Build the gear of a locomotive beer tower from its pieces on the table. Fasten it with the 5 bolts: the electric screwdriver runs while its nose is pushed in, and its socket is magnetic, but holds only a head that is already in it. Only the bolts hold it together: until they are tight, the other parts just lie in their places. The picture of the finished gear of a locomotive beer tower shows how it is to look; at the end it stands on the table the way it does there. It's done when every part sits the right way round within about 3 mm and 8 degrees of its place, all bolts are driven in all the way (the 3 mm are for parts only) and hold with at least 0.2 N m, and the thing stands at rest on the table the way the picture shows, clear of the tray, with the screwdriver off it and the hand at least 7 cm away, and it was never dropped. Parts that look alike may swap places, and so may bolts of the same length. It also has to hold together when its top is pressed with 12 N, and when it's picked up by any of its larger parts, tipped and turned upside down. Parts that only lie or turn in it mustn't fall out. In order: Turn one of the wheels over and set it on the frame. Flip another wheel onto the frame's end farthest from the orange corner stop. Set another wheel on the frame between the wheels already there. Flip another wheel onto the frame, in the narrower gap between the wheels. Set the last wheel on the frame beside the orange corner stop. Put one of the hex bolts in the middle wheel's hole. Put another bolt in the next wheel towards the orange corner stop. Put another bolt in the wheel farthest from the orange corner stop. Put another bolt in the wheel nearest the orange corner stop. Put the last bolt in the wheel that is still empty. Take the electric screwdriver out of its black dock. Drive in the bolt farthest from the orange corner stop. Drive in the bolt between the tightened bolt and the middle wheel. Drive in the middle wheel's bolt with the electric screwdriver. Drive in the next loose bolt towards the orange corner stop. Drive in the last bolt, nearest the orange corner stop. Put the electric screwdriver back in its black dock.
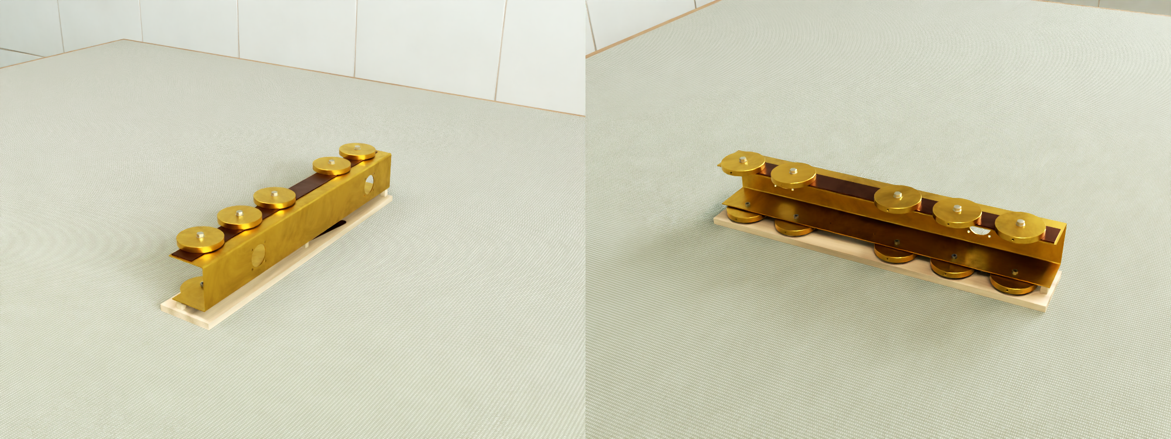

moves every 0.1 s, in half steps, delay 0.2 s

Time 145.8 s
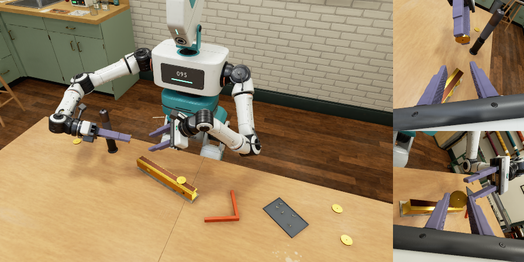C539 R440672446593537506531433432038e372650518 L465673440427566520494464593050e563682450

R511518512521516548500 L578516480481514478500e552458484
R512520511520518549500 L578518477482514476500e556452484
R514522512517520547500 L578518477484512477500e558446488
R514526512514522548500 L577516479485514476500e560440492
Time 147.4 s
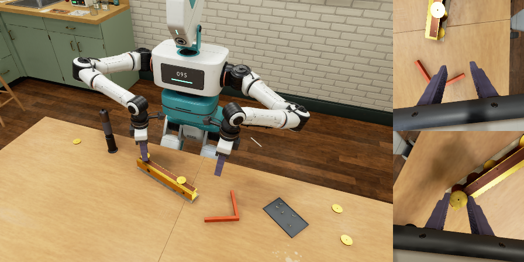C539 R450705453502600501516501401038e390623495 L531688420494600500530502595050e600644450

L517506497497504493500e505492503
R500502500
L500498500
hold
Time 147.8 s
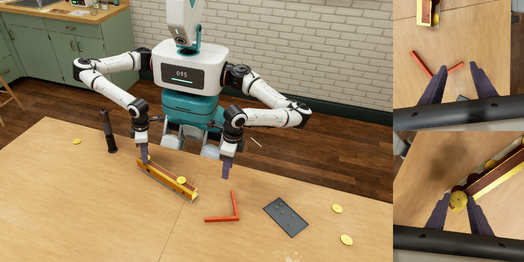C539 R450706453502600501515500401038e390623494 L535689419500600498533502594050e601643450

hold
L500500500
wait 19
R500502500501500498500
R500502500502500497500
R500502500502500497500
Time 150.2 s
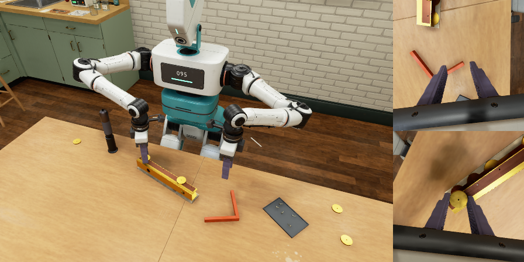C539 R450706453502600501516501401038e390623494 L535689419500600498533502594050e601643450

hold
R500502500
hold
R499502502500500500514
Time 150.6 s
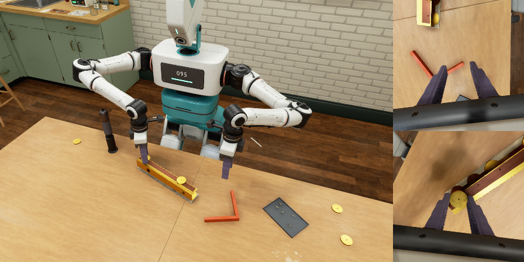C539 R450707453504600502516501401038e389624495 L535689419500600498533502594050e601643450

R499502502500500500508
hold
hold
hold
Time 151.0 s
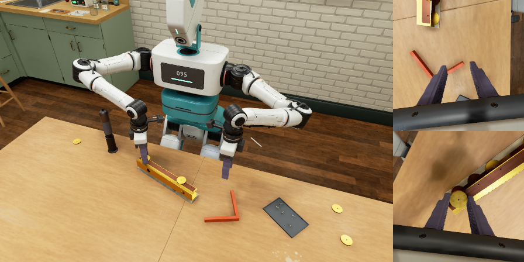C539 R450707453504600502516501401038e389624495 L535689419500600498533502594050e601643450

hold
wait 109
R500496500 L503500499500498500504
R497480501 L521504497501496498500
R493460503 L543508493503492495500
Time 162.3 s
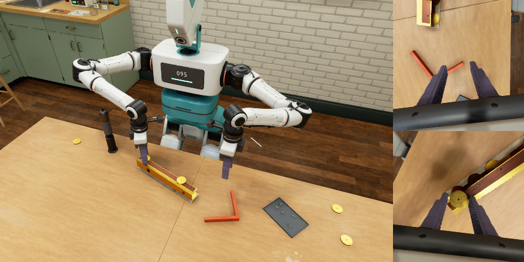C539 R450707454504600502516501401046e389624495 L536689419500600498533502594050e601643450

R480442508 L567512489503486492500
R465432513 L584514489504484491500
R451440520 L593514487505482489500
R442458522 L596514485504480486500
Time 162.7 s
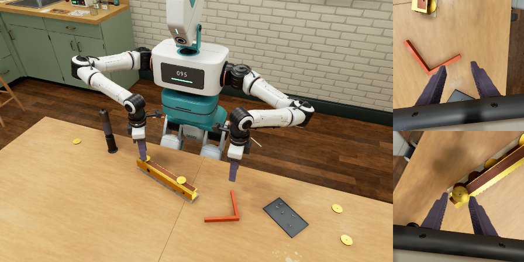C539 R447697455504600502516501401046e386619500 L547691417504600500525499597054e607642456

R445478518 L599516484503480485500
R457490515 L598516486503480485500
R477494509 L598516486503480485500
R492498502 L596518485503480485500
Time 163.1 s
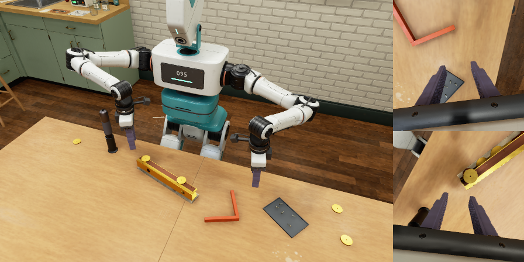C539 R435689459505600502516501401046e378617509 L568695413513599504510494599054e613641462

L595518486502480487500
L597518488500480486500
L599520489500482486500
L600522487500482486500
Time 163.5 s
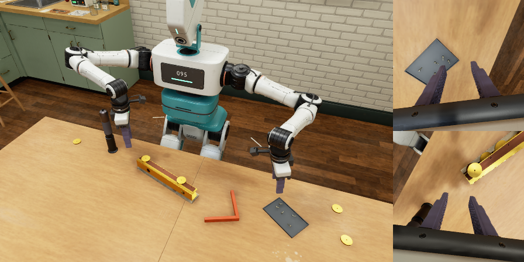C539 R433688460504600502516501401046e378617510 L590698410522597509494492599054e617641466

L599522484501482484500
L598522483499482483500
L595524484498482484500
L595526486498482484500
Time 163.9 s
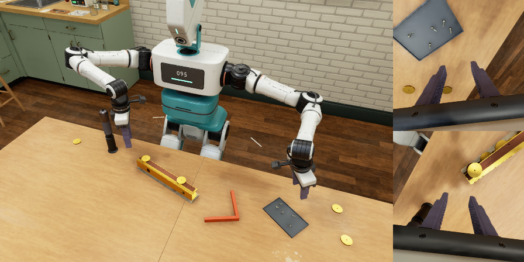C539 R433689460504600502516501401046e378617510 L612703407531594514478492597054e617642467

L595528486497482483500
L594528485497484483500
L584528486496486485500
L571528487497488486500
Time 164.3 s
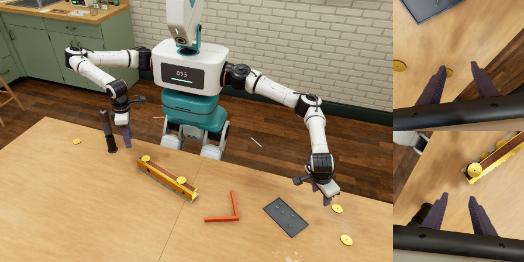C539 R433689460504600502516501401046e378617510 L634709404540590518464497593054e615644465

L553530489498492489500
L532530492497496493500
L513518494498498496500
hold
